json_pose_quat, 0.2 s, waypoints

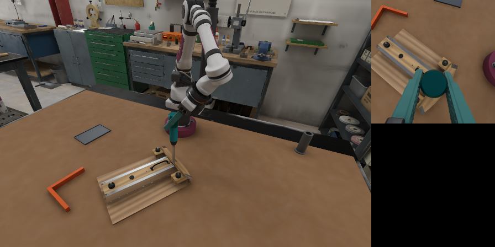R 308 96 246, 0 -57 -82, -100 0 1, 34. Camera 785 337 599, -78 -30 -55, -39 92 4
{"arm": {"position": [0.308, 0.096, 0.246], "rotation": [0.214, 0.676, -0.673, 0.211], "gripper": 0.034}}

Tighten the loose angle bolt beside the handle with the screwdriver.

{"arm": {"position": [0.308, 0.095, 0.246], "gripper": 0.025}}
